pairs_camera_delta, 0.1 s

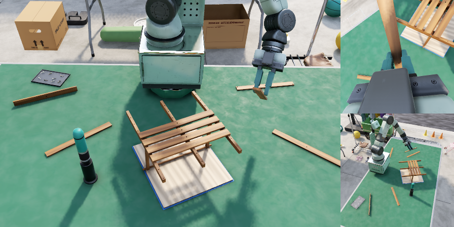R 290 -74 1037, -25 97 3, -90 -25 35, 23. Camera 910, 0 -73 -68

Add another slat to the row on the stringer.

position x=-33 y=+7 z=-5 rotation rx=+6.0 ry=+7.0 rz=-3.0 grip=-23
